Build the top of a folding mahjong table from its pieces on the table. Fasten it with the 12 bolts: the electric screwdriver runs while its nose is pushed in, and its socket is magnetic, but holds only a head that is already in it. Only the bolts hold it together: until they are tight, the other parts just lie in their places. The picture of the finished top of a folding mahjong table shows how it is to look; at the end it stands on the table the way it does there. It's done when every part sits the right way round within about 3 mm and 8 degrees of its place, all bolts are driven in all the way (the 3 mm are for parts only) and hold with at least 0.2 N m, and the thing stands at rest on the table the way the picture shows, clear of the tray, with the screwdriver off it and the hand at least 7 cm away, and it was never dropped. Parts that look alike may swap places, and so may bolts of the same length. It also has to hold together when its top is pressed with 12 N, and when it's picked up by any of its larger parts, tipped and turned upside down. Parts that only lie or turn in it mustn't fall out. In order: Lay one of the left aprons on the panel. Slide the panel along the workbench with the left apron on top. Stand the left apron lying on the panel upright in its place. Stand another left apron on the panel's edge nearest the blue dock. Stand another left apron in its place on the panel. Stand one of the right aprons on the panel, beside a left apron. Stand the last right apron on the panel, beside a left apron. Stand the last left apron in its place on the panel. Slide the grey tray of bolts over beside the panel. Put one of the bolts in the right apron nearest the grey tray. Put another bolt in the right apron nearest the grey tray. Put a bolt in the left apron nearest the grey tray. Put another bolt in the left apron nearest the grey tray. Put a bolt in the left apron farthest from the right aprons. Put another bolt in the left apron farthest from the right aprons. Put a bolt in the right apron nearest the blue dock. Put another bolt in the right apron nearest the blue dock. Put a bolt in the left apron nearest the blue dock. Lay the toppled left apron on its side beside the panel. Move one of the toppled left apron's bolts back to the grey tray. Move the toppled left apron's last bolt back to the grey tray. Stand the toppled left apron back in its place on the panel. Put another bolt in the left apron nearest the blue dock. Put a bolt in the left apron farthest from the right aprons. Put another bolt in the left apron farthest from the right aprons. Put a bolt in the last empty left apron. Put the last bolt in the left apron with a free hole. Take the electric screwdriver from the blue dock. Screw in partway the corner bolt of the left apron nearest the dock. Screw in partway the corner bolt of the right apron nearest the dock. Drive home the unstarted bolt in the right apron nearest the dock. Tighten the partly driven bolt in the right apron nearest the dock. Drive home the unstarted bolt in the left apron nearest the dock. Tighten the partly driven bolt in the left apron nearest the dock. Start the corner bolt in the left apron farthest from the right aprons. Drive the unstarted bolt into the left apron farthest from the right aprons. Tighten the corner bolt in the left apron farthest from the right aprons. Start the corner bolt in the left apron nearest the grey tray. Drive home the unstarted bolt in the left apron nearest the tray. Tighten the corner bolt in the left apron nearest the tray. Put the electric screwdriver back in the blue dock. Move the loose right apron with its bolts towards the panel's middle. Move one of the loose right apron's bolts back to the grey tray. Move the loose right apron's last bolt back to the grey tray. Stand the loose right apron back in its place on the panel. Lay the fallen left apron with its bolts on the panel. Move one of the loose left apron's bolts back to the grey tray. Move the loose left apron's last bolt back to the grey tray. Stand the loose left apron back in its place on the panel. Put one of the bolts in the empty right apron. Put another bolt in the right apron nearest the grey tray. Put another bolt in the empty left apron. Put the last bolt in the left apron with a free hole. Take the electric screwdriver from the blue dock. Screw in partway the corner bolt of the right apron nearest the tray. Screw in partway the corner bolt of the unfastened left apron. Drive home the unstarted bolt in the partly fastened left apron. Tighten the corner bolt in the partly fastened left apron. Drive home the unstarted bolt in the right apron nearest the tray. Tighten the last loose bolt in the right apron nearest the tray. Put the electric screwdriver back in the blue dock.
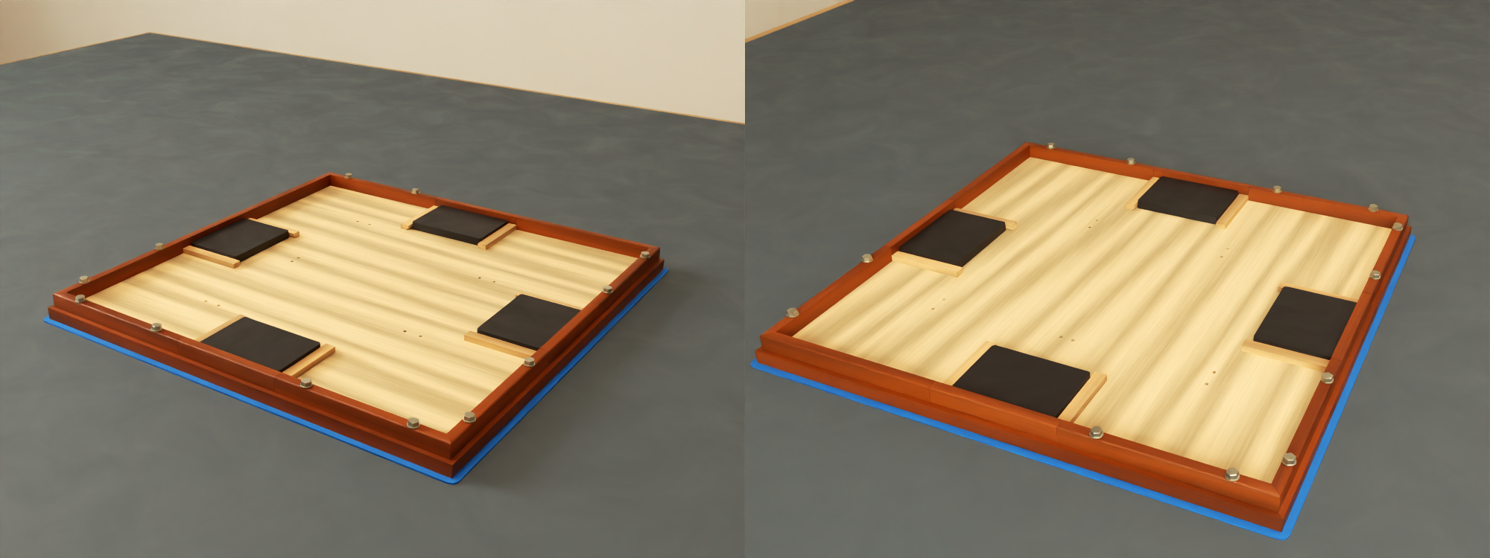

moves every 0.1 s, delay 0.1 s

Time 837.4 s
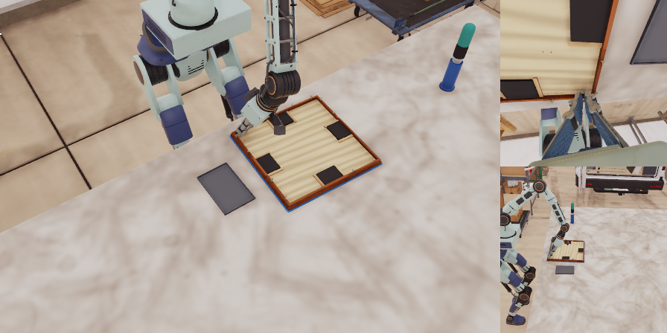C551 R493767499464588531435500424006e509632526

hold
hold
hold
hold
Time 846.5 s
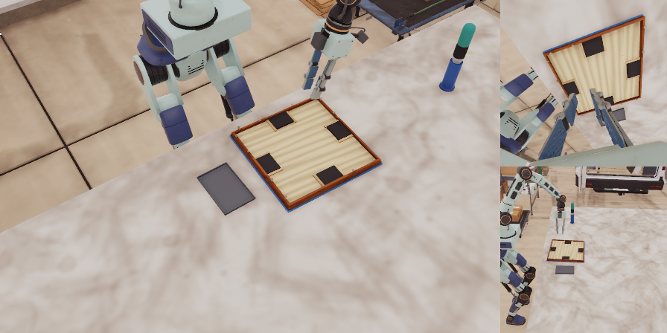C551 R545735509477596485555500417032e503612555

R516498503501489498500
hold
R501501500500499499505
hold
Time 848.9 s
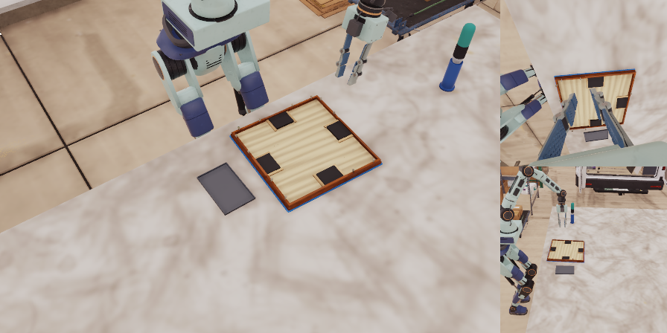C551 R569734522482597483567500425034e522613568

B500537500
B500536500
B500534500
B500532500
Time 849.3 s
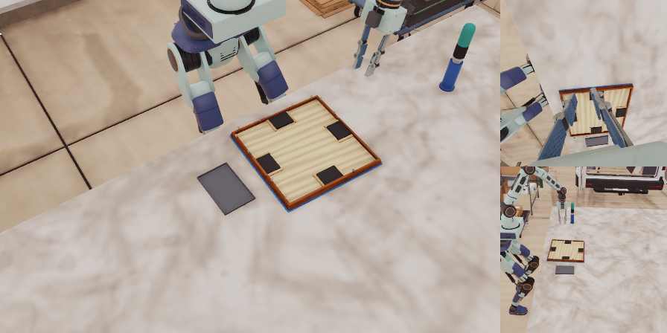C551 R581734530482597483567500425034e532613575

B500530500
B500526500
B500522501
B500518501
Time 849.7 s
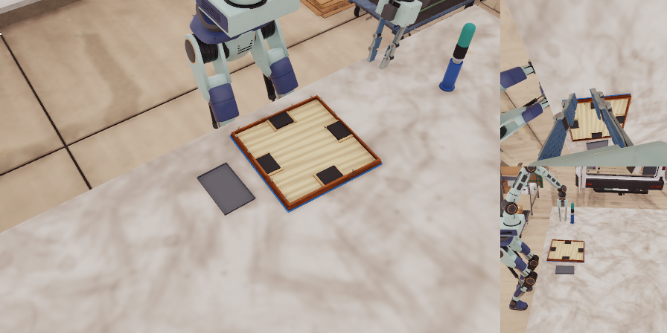C551 R593734538482597483567500425034e545613584

B500513500
B500508499
hold
hold
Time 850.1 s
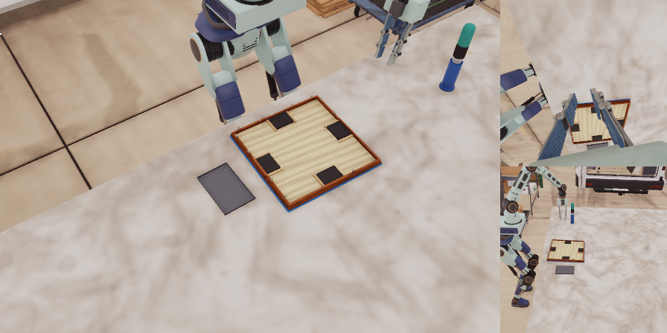C551 R597734541481597483567500425034e548613586

hold
hold
hold
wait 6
R500500500500500500504
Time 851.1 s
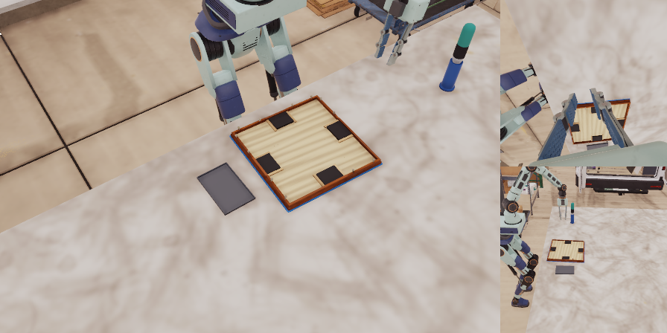C551 R597734541482597483567500425034e548613586

R502496501500498500500
R506491502500496499500
R514484503501491499500
R521477504502485499500
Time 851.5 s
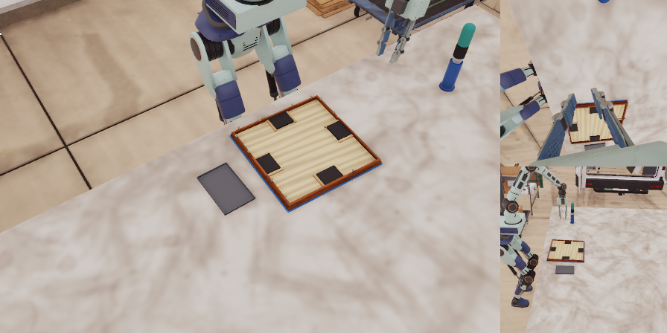C551 R598732541483597483570499428038e547612586

R528472506503480498500
R533470507504477497506
R537471507504473498500
R539475507504472498507
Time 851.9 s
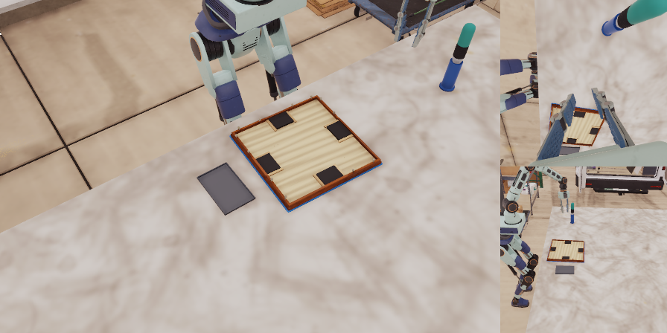C551 R613718544493598484591500459043e545611586

R542478509505471498500
R543480509506470499504
R544483509506469500500
R545486509506468500503
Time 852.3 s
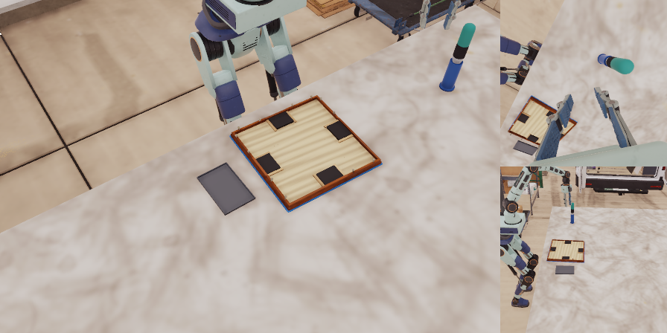C551 R630710548499599489600500497051e549614583

R545491509505468500500
R543497509505469501500
R536504508504474501500
R528509505503480501503
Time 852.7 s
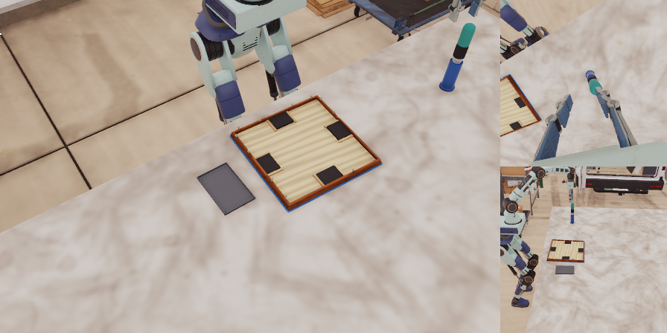C551 R648706552500600498591501543055e562626577

R517508503502488500500
R508507502501495500500
R503503501500498499500
R501501501
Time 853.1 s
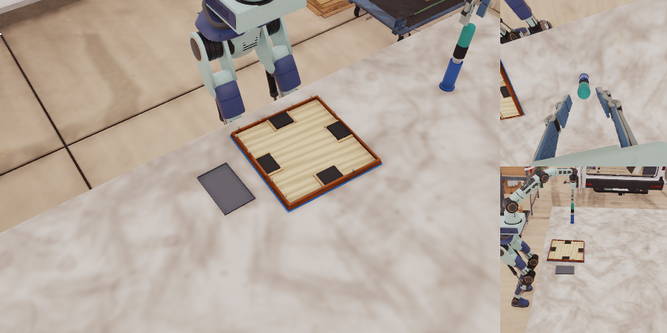C551 R655709554500600500583500556058e570637576

hold
hold
hold
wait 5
R500502500
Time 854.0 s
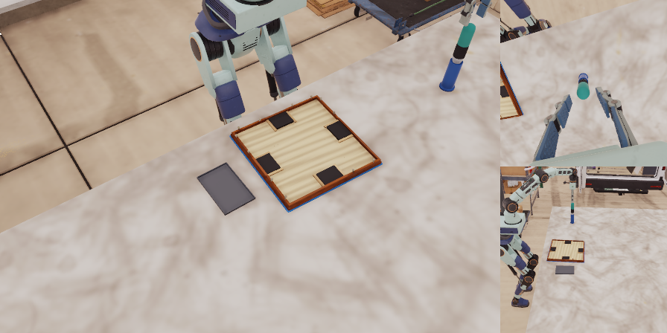C551 R655710554500600500583500556058e569636576

R500506499500500500503
R500512498500500500503
R500518498500500500494
R500525498
